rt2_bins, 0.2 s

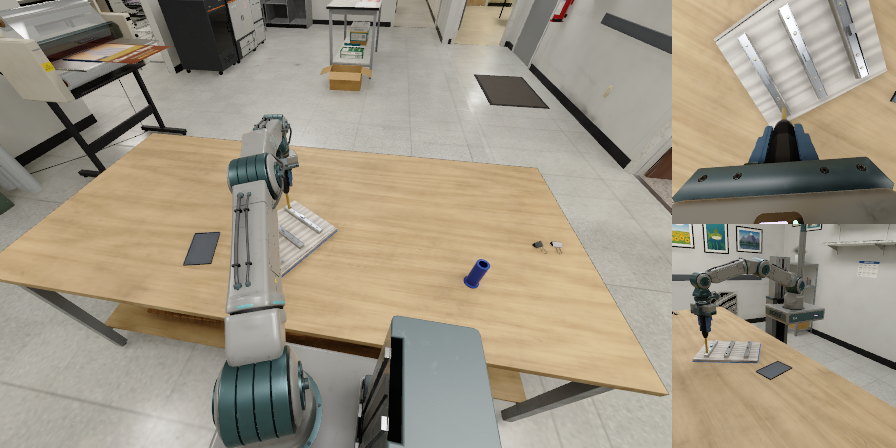R 262 -678 157, -1 1 -100, 83 56 0, 29. Base. Head -80 47. Camera -63 72 785, 12 -67 -73, -98 -17 0

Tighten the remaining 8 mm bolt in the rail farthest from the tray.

0 128 128 128 129 128 126 210 128 128 128 128 128
